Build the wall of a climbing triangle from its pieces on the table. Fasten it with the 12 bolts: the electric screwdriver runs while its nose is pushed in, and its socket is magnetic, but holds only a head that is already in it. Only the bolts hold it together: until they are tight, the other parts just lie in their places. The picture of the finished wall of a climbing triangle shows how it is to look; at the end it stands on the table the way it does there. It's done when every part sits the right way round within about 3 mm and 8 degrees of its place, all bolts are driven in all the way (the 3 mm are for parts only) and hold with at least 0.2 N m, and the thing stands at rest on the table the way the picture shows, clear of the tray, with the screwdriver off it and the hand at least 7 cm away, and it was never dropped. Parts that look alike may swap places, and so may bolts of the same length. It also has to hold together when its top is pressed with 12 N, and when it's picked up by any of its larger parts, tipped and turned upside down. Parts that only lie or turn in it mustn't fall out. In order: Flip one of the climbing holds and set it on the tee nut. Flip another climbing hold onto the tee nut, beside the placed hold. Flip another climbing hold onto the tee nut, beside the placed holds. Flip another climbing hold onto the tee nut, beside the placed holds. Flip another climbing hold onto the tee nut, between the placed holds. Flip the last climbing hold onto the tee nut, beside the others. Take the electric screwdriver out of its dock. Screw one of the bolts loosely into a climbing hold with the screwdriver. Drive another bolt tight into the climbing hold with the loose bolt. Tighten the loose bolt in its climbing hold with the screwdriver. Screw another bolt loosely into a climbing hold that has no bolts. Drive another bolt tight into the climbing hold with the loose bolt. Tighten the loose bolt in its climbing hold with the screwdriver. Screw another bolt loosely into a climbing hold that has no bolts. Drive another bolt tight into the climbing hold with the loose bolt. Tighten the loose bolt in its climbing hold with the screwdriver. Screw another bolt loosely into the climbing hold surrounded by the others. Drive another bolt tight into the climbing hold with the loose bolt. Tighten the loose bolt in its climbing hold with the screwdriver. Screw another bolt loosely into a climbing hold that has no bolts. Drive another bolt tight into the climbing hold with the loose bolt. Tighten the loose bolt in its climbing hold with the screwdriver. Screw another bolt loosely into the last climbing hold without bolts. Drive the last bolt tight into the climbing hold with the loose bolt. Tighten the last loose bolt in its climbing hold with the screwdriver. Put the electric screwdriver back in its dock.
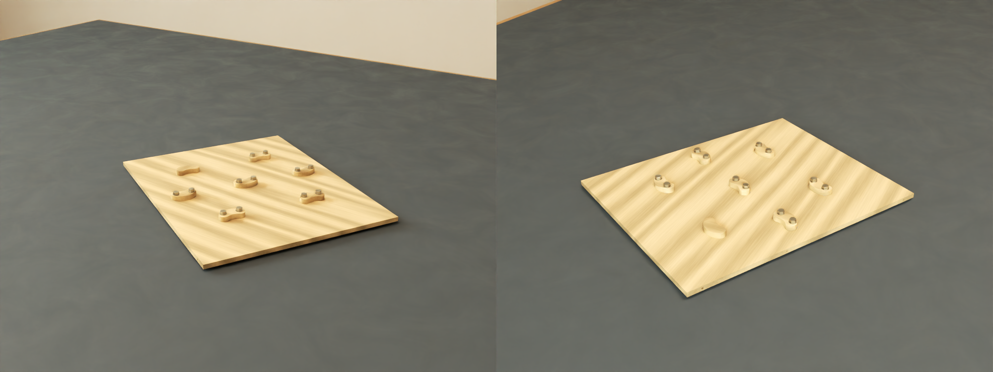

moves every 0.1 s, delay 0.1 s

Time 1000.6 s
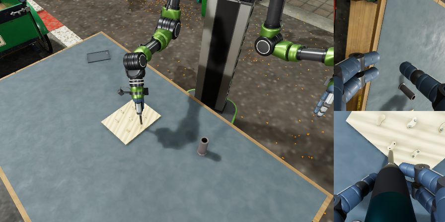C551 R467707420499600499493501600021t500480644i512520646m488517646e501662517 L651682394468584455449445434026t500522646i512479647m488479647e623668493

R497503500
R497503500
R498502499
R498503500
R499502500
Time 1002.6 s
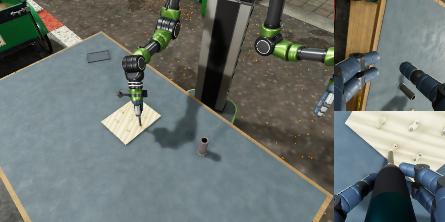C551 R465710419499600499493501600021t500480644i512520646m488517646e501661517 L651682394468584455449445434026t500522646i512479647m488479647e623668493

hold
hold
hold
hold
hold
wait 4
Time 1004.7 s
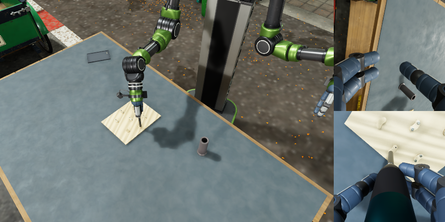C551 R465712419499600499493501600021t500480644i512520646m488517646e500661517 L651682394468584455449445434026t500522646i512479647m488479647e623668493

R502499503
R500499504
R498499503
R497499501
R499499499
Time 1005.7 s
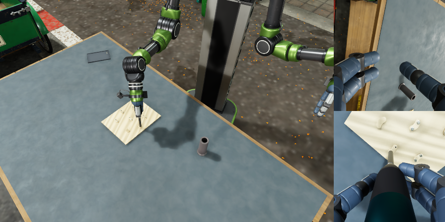C551 R465712419499600499493501600021t500480644i512520646m488517646e501661517 L651682394468584455449445434026t500522646i512479647m488479647e623668493

hold
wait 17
R500502502
R500504502
R501506502
R500507502
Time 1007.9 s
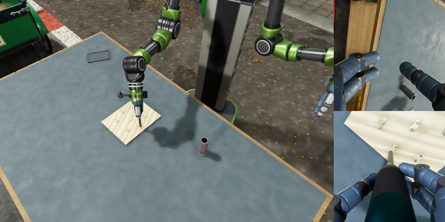C551 R465712419499600498493501600021t500480644i512520646m488517646e501662517 L651682394468584455449445434026t500522646i512479647m488479647e623668493

hold
hold
hold
R499504502
R500504502
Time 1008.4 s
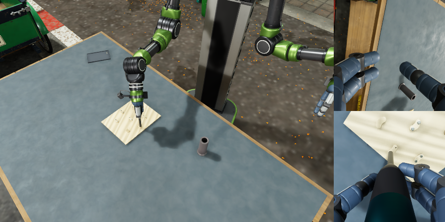C551 R465713419499600498493502600021t500480644i512520646m488517646e501662517 L652682394468584455449445434026t500522646i512479647m488479647e623668493

R500504502i500480492
hold
R500504502
hold
hold
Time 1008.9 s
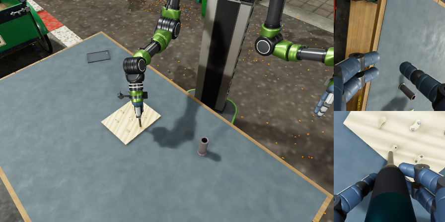C551 R465713419499600498493502600021t500480644i512520646m488517646e501662517 L652682394468584455449445434026t500522646i512479647m488479647e623668493

R500504502
hold
hold
hold
hold
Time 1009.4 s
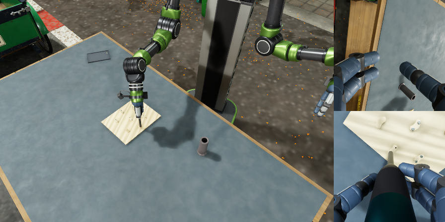C551 R465713419499600498493502600021t500480644i512520646m488517646e501662517 L652682394468584455449445434026t500522646i512479647m488479647e623668493

hold
R500501502
R500499502
hold
hold
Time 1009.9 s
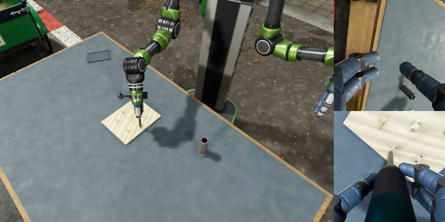C551 R465713419499600498493501600021t500480644i512520646m488517646e501662517 L651682394468584455449445434026t500522646i512479647m488479647e623668493

hold
hold
hold
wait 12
R501502507496500501500
R503502515489500503500
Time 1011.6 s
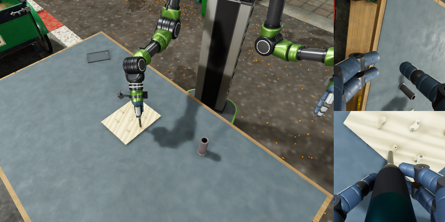C551 R465713419499600498493502600021t500480644i512520646m488517646e501662517 L651682394468584455449445434026t500522646i512479647m488479647e623668493

R506504525480500505500
R509507533471500507500
R510507536468500508500
R510506535470500508500
R507500527477501506500
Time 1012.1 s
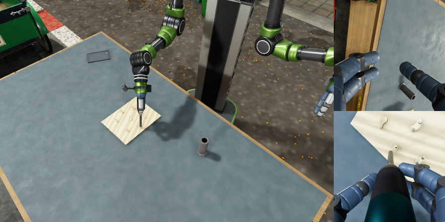C551 R468714427492596473492526596021t500480644i512520646m488516646e509668537 L651682394468584455449445434026t500522646i512479647m488479647e623668493

R503493517486501504500
R498487512
R494488515498500500500
R488490527502500499500
R481489540504500499500
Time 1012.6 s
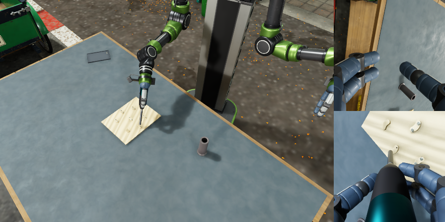C551 R469712434486588455490544589021t500480644i512520646m488517646e516669551 L651682394468584455449445433026t500522646i512479647m488479647e623668493

R476488550505500499500
R473489556505500499500
R471490558506500498500
R469491561506500498500
R469491562507500498500
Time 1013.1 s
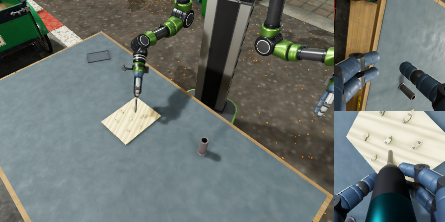C551 R460708452488591459491540591021t500480644i512520646m488517646e521669557 L651682394468584455449445434026t500522646i512479647m488479647e623668493

R469492564507500499500
R470492565507500499500
R470493565507500498500
R469494564507500498500
R468495563507500498500
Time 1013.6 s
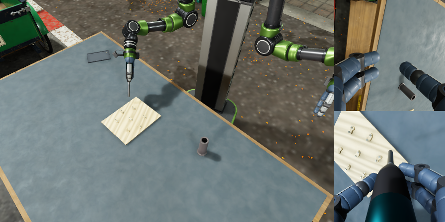C551 R449706476490594467492533594021t500480644i512520646m488517646e526668556 L651682394468584455449445434026t500522646i512479647m488479647e623668493

R467496562507500498500
R468496562507500498500
R469497563507500498500
R469498564507500499500
R468499565507500499500
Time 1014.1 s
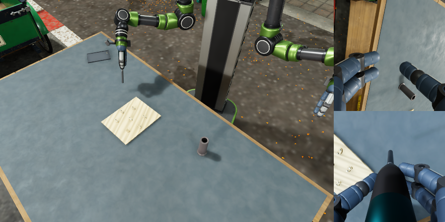C551 R437705500493596474492525596021t500480644i512520646m488517646e522669552 L651682394468584455449445434026t500522646i512479647m488479647e623668493

R468500565507501498500
R468501565507501498500
R469502565507500498500
R469503564507500498500
R469503564507500498500
